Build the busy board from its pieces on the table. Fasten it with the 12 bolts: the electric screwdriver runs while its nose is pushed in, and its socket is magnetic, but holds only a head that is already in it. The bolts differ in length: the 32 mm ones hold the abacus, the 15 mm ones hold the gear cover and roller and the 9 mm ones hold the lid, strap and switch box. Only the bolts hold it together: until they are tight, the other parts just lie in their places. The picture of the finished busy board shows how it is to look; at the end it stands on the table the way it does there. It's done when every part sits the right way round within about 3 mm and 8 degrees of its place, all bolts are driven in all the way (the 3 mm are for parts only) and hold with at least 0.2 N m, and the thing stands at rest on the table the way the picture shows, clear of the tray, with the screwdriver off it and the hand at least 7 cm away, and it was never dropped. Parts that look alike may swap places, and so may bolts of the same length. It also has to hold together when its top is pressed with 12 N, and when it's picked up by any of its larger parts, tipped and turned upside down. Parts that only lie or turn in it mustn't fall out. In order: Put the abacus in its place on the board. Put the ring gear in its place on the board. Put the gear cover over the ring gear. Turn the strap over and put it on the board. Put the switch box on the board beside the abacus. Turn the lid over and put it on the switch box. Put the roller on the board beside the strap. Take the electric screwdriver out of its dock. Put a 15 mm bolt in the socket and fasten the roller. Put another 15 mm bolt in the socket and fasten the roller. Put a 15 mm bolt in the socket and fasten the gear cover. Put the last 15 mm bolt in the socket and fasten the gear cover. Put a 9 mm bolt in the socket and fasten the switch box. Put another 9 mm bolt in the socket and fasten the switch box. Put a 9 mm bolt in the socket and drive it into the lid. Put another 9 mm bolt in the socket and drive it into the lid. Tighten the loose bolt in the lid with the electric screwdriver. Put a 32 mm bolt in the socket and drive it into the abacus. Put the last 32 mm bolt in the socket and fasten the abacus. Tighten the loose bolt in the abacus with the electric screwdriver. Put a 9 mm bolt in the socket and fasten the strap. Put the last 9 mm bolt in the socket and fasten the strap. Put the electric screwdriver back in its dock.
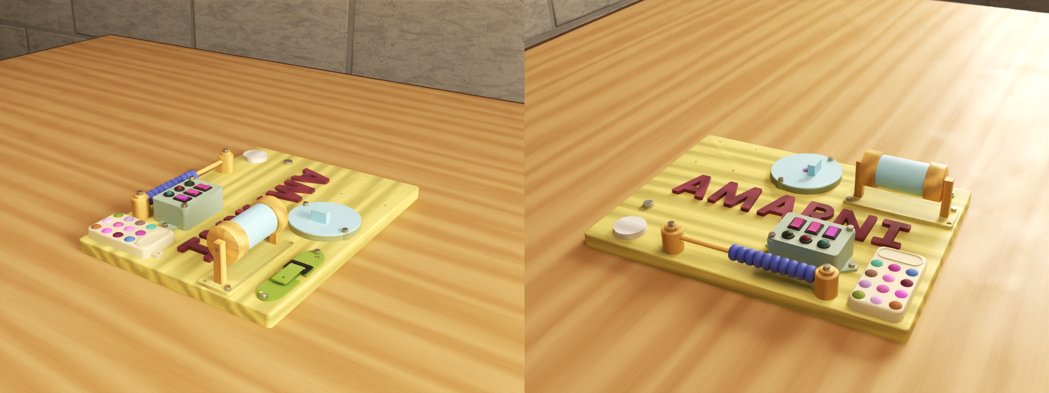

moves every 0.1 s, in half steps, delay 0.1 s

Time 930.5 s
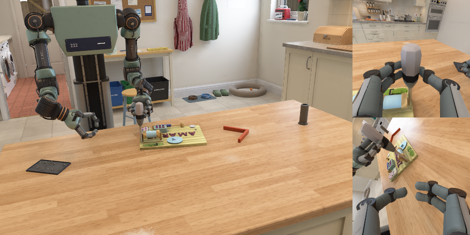C520 R407631570577557527480562424014t500484629i512515630m488515630e336595629 L454619581501527404400502500027t500521644i512477646m488477646e430598713

hold
L499510504
hold
hold
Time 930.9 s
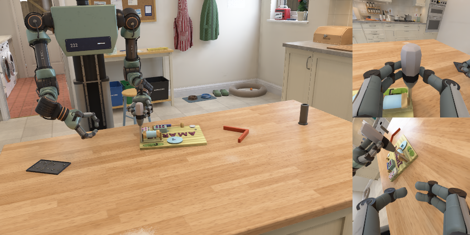C520 R407631570577557527480562424014t500484629i512515630m488515630e336595629 L454619581501527404400502500027t500521644i512477646m488477646e430598713

hold
hold
hold
hold
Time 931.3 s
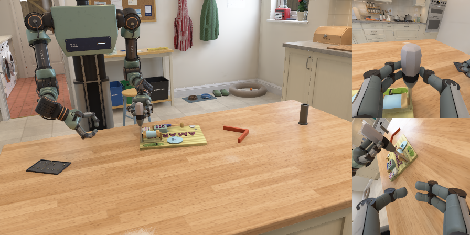C520 R407631570577557527480562424014t500484629i512515630m488515630e336595629 L454619581501527404400502500027t500521644i512477646m488477646e430598713

hold
L497510503t500467483i500524491m500522492
Lm500523491
hold
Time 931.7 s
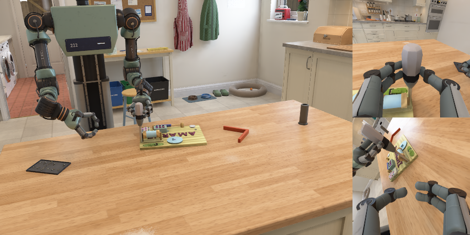C520 R407631570577557527480562424014t500484629i512515630m488515630e336595629 L454620581501527404400501499027t500522645i512478646m488478646e429598713

Li500525490m500525490
hold
hold
hold
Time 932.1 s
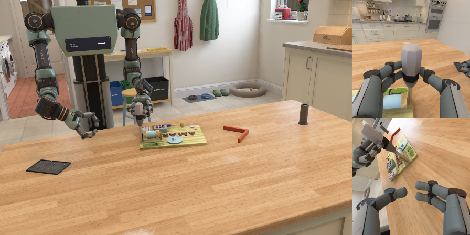C520 R407631570577557527480562424014t500484629i512515630m488515630e336595629 L454620581501527404400502499027t500522645i512477646m488478646e429598713

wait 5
L499506504502498501500
L499502504502494501500
L497500503502492501500
L498498501500492500500
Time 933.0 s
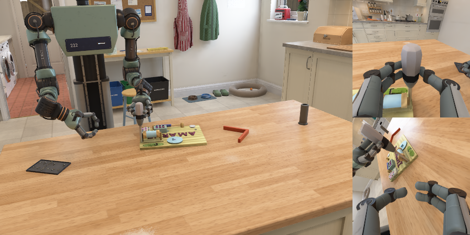C520 R407631570577558527480562424014t500484629i512515630m488515630e336595629 L454619581503527404400501497027t500522645i512477646m488478646e428598713

L498498501501490498500
L497500503502490499500
L497500503
L499498502500502500500
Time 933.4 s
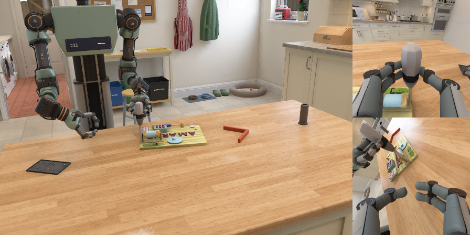C520 R407631569577558527480562424014t500484629i512515630m488515630e336595630 L454619581510527404400502490027t500522644i512477646m488478646e422597712

L501498502500508500500
L503498503500508500500
hold
L498496501500498500500
